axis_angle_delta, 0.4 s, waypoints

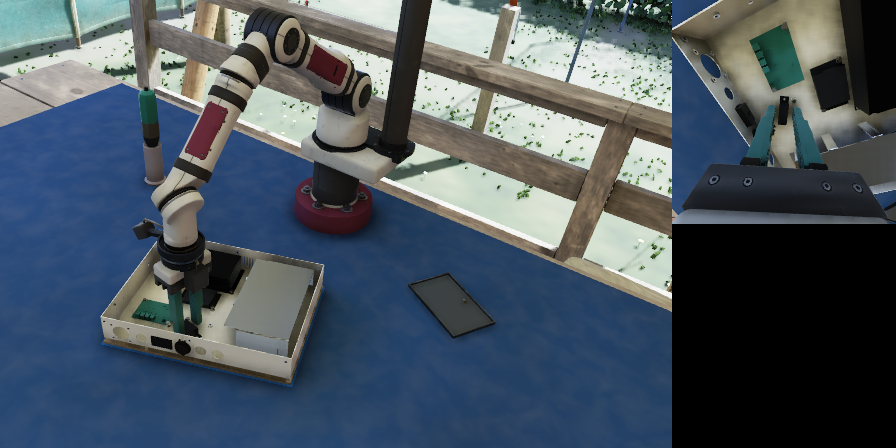R 463 12 31, -1 0 -100, -99 11 1, 25. Camera 969 546 768, -71 -39 -58, -54 84 9

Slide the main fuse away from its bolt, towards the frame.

position: 0.0 0.0 -0.3
